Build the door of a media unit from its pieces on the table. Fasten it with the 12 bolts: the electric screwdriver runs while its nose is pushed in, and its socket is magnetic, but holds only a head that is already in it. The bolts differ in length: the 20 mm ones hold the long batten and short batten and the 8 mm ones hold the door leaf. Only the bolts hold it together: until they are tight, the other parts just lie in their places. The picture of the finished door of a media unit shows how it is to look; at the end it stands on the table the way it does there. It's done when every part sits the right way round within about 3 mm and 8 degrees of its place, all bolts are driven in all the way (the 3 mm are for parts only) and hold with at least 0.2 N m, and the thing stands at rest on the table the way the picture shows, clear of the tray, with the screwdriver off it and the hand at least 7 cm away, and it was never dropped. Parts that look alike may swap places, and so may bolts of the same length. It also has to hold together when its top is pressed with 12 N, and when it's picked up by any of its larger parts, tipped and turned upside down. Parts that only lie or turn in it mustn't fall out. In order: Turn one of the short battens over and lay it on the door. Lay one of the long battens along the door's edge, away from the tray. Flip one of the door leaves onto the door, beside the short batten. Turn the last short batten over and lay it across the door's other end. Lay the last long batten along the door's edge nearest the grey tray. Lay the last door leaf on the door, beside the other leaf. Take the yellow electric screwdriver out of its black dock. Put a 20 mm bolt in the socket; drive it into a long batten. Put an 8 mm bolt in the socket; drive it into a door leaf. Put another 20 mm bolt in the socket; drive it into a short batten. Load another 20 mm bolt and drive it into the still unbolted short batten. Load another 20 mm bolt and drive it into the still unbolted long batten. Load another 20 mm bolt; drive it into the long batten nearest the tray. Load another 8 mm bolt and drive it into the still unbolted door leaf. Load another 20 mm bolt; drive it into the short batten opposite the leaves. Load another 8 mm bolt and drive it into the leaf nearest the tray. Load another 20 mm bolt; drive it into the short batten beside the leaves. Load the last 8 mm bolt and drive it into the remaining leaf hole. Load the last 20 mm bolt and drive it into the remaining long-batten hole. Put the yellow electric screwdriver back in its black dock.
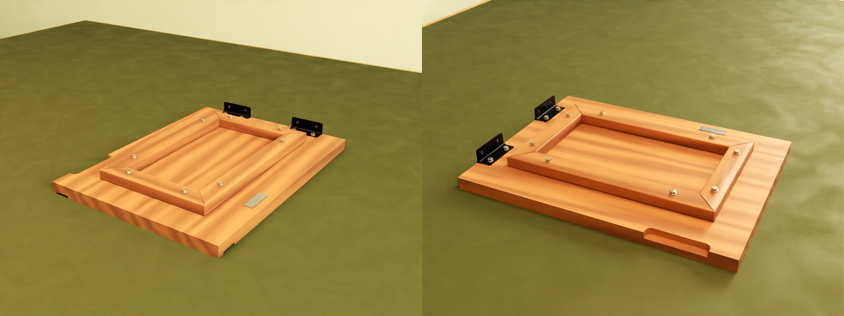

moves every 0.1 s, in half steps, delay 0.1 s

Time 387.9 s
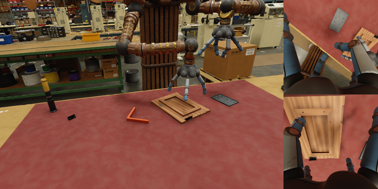C526 R570626503499600502596502473196t500390679i646500658m500609679r355500658e472558535 L629577534500600500517500402040t500530679i646500658m500470679r354500657e709513601

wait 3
R496498500t500503500m500496500
R486500498500502500500t500509500m500491500
R469500496t500512500m500488500e480496502
R451500494500504500500t500510500m500488500
R432500488500506500500t500507500m500488500
R416500488500506500500t500505500m500488500
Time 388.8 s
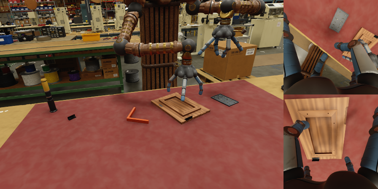C526 R562626502498600502596502470172t500404679i646500658m500595679r354500657e464558537 L629577534500600500517500402040t500530679i646500658m500470679r354500657e709513601

R404500485500508500500t500505500m500488500e426500525
R397500482500510500500t500506500m500488500
R397500480500508500500t500508500m500488500
R397502484500508500500t500508500m500488500e432496534
R398502486500508500500t500508500m500488500
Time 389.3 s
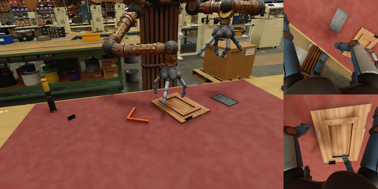C526 R536627497499600502593501464144t500414679i646500658m500577679r354500657e442558546 L629577534500600500517500402040t500530679i646500658m500470679r354500657e709513601

R397500484500508502500t500508500m500488500
R399500484500510502500t500509500m500488500
R399498484500510500500t500509500m500488500e446490533
R400500486500508500500t500509500m500488500
R400498486500508500500t500510500m500488500
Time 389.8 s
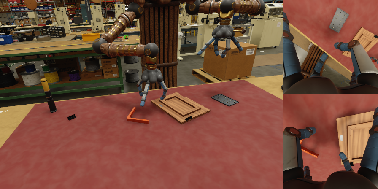C526 R511627492500600502590501457116t500426679i646500658m500561679r354500657e428557555 L629577534500600500517500402040t500530679i646500658m500470679r354500657e709513601

R400498486500508502500t500511500m500488500
R399500484500508502500t500512500m500488500e459488531
R399504482500508500500t500513500m500488500
R397504482498510500500t500513500m500487500
R397502484498510500500t500513500m500487500e469488530
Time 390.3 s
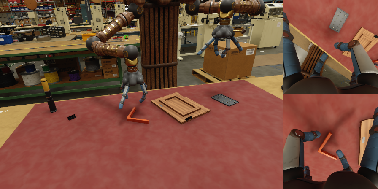C526 R483628488500600502587501450080t500443679i646500658m500543679r354500657e415555566 L629577534500600500517500402040t500530679i646500658m500470679r354500657e709513601

R397502484500508502500t500513500m500487500
R395502484500508502500t500514499m500487499
R397500484498510500500t500514499m500494499
R399498484498510500500t500513500m500494500e478486519
R402500486498508502500t500512500m500497500
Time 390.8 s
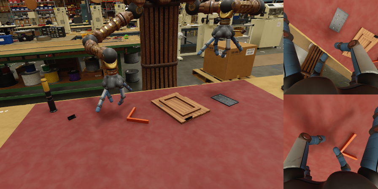C526 R452629482501600501581500442039t500467679i646500658m500525679r354500657e406552576 L628577534500600500517500402040t500530679i646500658m500470679r354500657e709513601

R404498487498508502500t500502499m500495498
R404498487498508500500t500510494i495500504m500482491r505500505e489486509
R400496486498508500500t500516490i492500506m500473484r507500506
R399498484498510502500t500517491i492500506m500475485r508500506
R401500484500510502500i492500506m500485490r508500506
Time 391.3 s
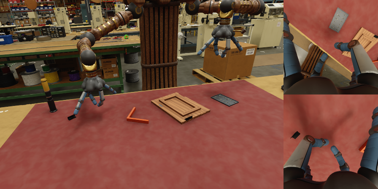C526 R428629478501600501578500437007t500482674i642500661m500508671r358500661e403549579 L628577534500600500517500402040t500530679i646500658m500470679r354500657e709513601

R401500484498508502500t500504498i492500506m500495497r508500506e498482486
R406500485498508502500t500502500i492500505m500499500r508500505
R414504486498508502500t500501500i492500505m500501501r508500505
R426510487498506500500t500492506i511500492m500520511r486500489
R444514491498504502500i513500491m500520511
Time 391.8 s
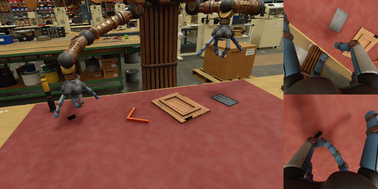C526 R401630473501600501572500431000t500486673i630500669m500502668r370500670e402546576 L628577534500600500517500402040t500530679i646500658m500470679r354500657e709513601

R467516494498504502500r487500490
R488516497t500498502i507500494r495500496
R498514502
hold
R502500504
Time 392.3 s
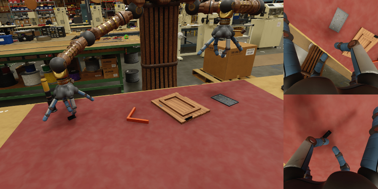C526 R392635471501600500570500429023t500478679i644500658m500521679r354500657e405547574 L628577534500600500517500402040t500530679i646500658m500470679r354500657e709513601

hold
hold
hold
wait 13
R502500502
R502506502
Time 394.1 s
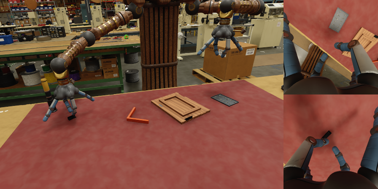C526 R392635471500600500570500429024t500478679i646500657m500521679r354500657e405547574 L628577534500600500517500402040t500530679i646500658m500470679r354500657e709513601

R502514500e510500487
R504524498
R504530498
R504530500
R500520504
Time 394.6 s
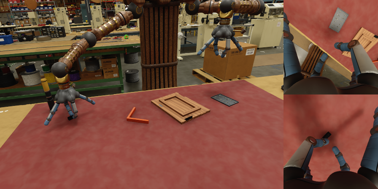C526 R393642471501600500570500429024t500478679i646500657m500521679r354500657e407548572 L628577534500600500517500402040t500530679i646500658m500470679r354500657e709513601

R497510506
R493502511
R492498513
R492498513
R492498513
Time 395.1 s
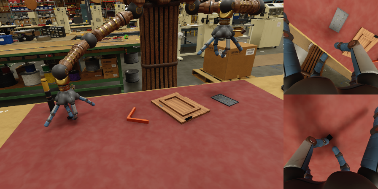C526 R391645472500600500570500429024t500478679i646500657m500521679r354500657e407550573 L628577534500600500517500402040t500530679i646500658m500470679r354500657e709513601

R492498513
R491496511
R493496511
hold
R499498506
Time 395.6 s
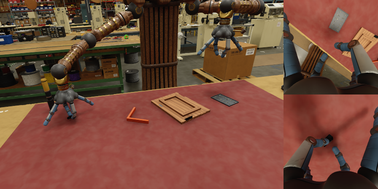C526 R388645475500600500570500429024t500478679i646500657m500521679r354500657e406551576 L628577534500600500517500402040t500530679i646500658m500470679r354500657e709513601

hold
hold
hold
R502496502
hold
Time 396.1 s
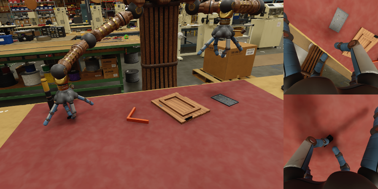C526 R388645475500600500570500429024t500478679i646500657m500521679r354500657e405551576 L628577534500600500517500402040t500530679i646500658m500470679r354500657e709513601

hold
hold
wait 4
R500496504498500502500
R499498506496500500500
R495498511492500501500
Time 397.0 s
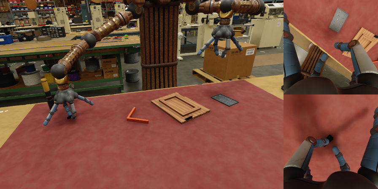C526 R388645475500600500570500429024t500478679i646500657m500521679r354500657e405551576 L628577534500600500517500402040t500530679i646500658m500470679r354500657e709513601

R493498513488500501500
R492498515488498501500e482506534
R493498513490500499500
R497496508494500499500
hold
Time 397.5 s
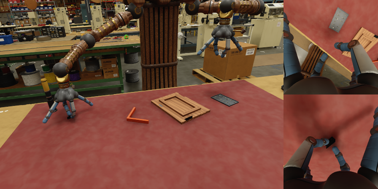C526 R386645478499600491570494429024t500478679i646500657m500521679r354500657e401553586 L628577534500600500517500402040t500530679i646500658m500470679r354500657e709513601

hold
hold
hold
hold
Rt500503500m500499500
Rt500506500m500495500
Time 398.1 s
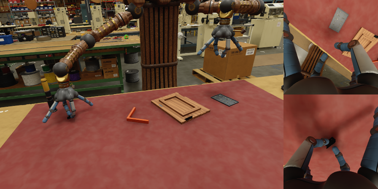C526 R386645478500600490571493430024t500478679i646500657m500521679r354500657e400553586 L628577534500600500517500402040t500530679i646500658m500470679r354500657e709513601

Rt500506500
Rt500506500m500495500
Rt500506500m500495500
Rt500506500m500495500
Rt500506500m500494500
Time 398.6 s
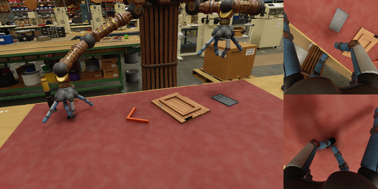C526 R386645478500600490571493430008t500488679i646500657m500515679r354500657e400553586 L628577534500600500517500402040t500530679i646500658m500470679r354500657e709513601

Rt500506500m500494500
Rm500494499
Rt500502498m500497498
Rt500505496i497500503m500493495r503500503
Ri495500504r506500505
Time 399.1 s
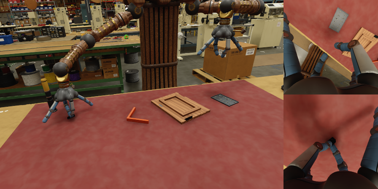C526 R386645478500600490571493430000t500493679i646500657m500510679r354500657e400553586 L628577534500600500517500402040t500530679i646500658m500470679r354500657e709513601

Ri493500506r508500507
Ri492500506m500494497r507500506
Ri493500505r507500505
Ri493500505r504500503
Ri494500504
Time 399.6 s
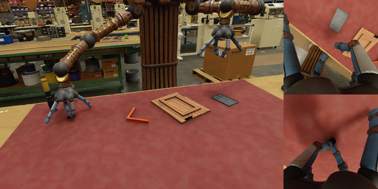C526 R386645478500600490571493430000t500493679i636500665m500510679r365500666e400553586 L628577534500600500517500402040t500530679i646500658m500470679r354500657e709513601

R502494502i495500504r504500503
R502488502i495500504r504500502
R502476502i495500503r503500502
R504464502r502500501
R516456500r504500502
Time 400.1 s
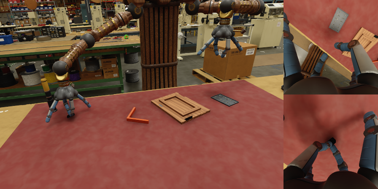C526 R386642478500600490571493430000t500493679i627500671m500510679r368500669e400552587 L628577534500600500517500402040t500530679i646500658m500470679r354500657e709513601

R532452498498502500500t500504498r503500502
R554454497r503500502
R572458497500502500500r502500501e498488496
R588464497500504500500
R597472498
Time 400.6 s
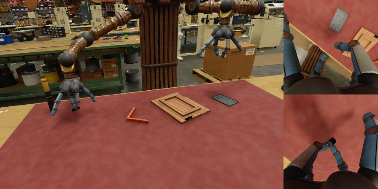C526 R399630477499599489569493428000t500493679i626500671m500510679r373500672e397550589 L628577534500600500517500402040t500530679i646500658m500470679r354500657e709513601

R601482500500502498500e510508485
R603488500500504498500
R605494499500504498500
R607496499498504498500e521514473
R607496499
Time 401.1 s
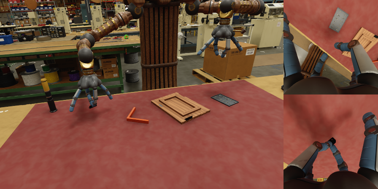C526 R427627476499599488566492426000t500493679i626500671m500510679r374500672e400552586 L628577534500600500517500402040t500530679i646500658m500470679r354500657e709513600

R606496497500502498500
R606498497500504498500e531514460
R604500497498504498500
R603500500498504500500
R603500500e539512455
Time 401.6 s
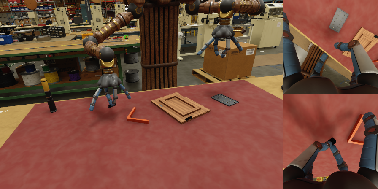C526 R458627475499599486563490423000t500493679i626500671m500510679r374500672e409557576 L628577534500600500517500402040t500530679i646500658m500470679r354500657e709513600

R602498498500502498500
R602496498500504498500
R604496495498504498500e548508450
R606496495
R606496497498504498500
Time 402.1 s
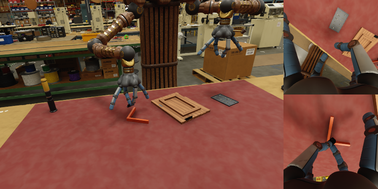C526 R484627474499599486561489421000t500493679i626500671m500510679r374500672e418559567 L629577534500600500517500402040t500530679i646500658m500470679r354500657e709513600

R605498499498504498500e558508451
R603500502498504500500
R605502499498504498500
R604500497e569504453
R602498496498502498500
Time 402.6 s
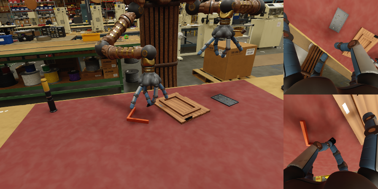C526 R516627473499599485558488419000t500493679i626500671m500510679r374500672e437562552 L629577534500600500517500402040t500530679i646500658m500470679r354500657e709513600

R600496496496504500500
R600498498498504500500e575498457
R602496498498504498500
R602496498
R601498500498504498500e584492466
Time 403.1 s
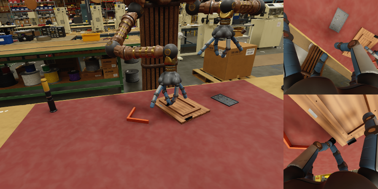C526 R541627471499599484555487417000t500493679i626500671m500510679r374500672e453561543 L629577534500600500517500402040t500530679i646500658m500470679r354500657e709513601

R598500498
R600502496496504498500
R600506498e592492477
R600510498498502498500
R597514500498504496500
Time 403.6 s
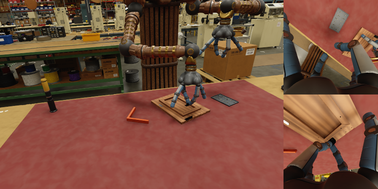C526 R569628470498598483552486416000t500493679i626500671m500510679r374500672e477559535 L629577534500600500517500402040t500530679i646500658m500470679r354500657e709513601

R583522502
R564528500496502498500e570496498
R544530501
R524526501498500498500
R508522501
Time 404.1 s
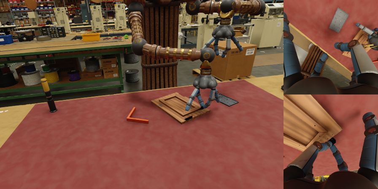C526 R588635470498598482550485415000t500493679i626500671m500510679r374500672e497558534 L629577534500600500517500402040t500530679i646500658m500470679r354500657e709513600

R498514500
R496508500
hold
R498498502
hold
hold
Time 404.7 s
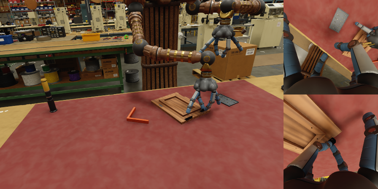C526 R589638470499598481550484415000t500493679i626500671m500510679r374500672e499560535 L629577534500600500517500402040t500530679i646500658m500470679r354500657e709513601

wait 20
Rm500493497
hold
hold
hold
hold
hold
hold
hold
hold
hold
hold
hold
R496500502
R496504502500498500500
R496508502500496502500
R496510502500496502500
R496508502
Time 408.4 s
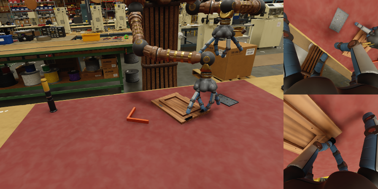C526 R588640470498598481551485415000t500493679i626500671m500509679r374500672e499560535 L629577534500600500517500402040t500530679i646500658m500470679r354500657e709513601

R496504502500498500500
R496502500
R498502500
R500502502
hold
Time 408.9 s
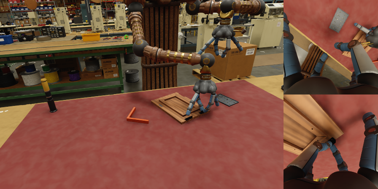C526 R588642470498598482552485416000t500493679i626500671m500509679r374500672e499561535 L629577534500600500517500402040t500530679i646500658m500470679r354500657e709513601

hold
R500500504500500498500
R500500504502500498500
R498500504502500498500
R498498504502500498500m501493496
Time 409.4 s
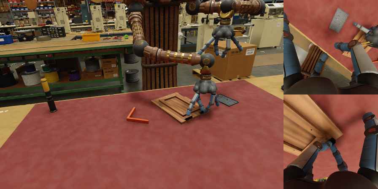C526 R589642470499598482552485416000t500493679i626500671m499509679r374500672e499561535 L629577534500600500517500402040t500530679i646500658m500470679r354500657e709513600

R497500504504500498500
R496500502506500499500
R498502502506500501500
R498502500509500505500
R500500500511500507500
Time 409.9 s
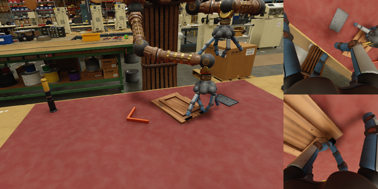C526 R588642470500599486552488416000t500494679i626500671m499510679r374500672e500561535 L629577534500600500517500402040t500530679i646500658m500470679r354500657e709513601

R498500498511500507500t500503499
R498500498511500505500
R498500500509500505500
R498500500504500503500
R498498502502500502500
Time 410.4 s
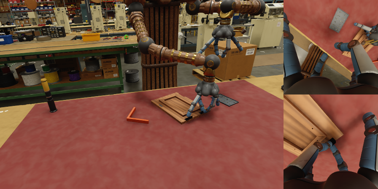C526 R589642470494600496553499415000t500494679i626500671m500510679r374500672e509557534 L629577534500600500517500402040t500530679i646500658m500470679r354500657e709513600

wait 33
Rm501494497
Rt500501499m500498499
Rt500499500m500501500
Rm500501500
Rt500498500m500502500
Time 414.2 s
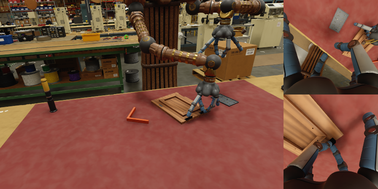C526 R589642470493600497553501415000t500492679i626500671m500511679r374500672e510556534 L629577534500600500517500402040t500530679i646500658m500470679r354500657e709513600

Rt500497500m500502500
Rt500494500i502500499m500505500r498500499
Rt500494500i511500493r489500493
Ri515500490m500502500r486500490
Ri513500491r486500490
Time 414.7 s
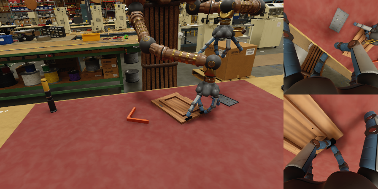C526 R589642470493600497553501415010t500486679i632500668m500515679r368500668e510556534 L629577534500600500517500402040t500530679i646500658m500470679r354500657e709513600

Ri509500493r490500492
Ri506500495r494500495
R498496500r497500497
R498490502
R498486502r499500499
